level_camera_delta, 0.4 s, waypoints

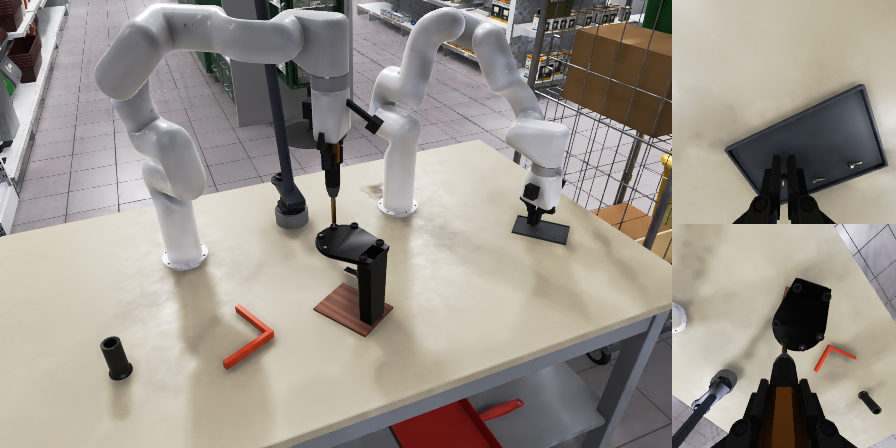R -21 476 977, 0 100 0, -36 0 -93, 30. L 555 820 1248, -1 100 0, 59 0 -81, 6. Camera 856, -1 55 83, 100 3 0

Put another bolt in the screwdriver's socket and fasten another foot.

R499499501500500499490 L502506503500500500497
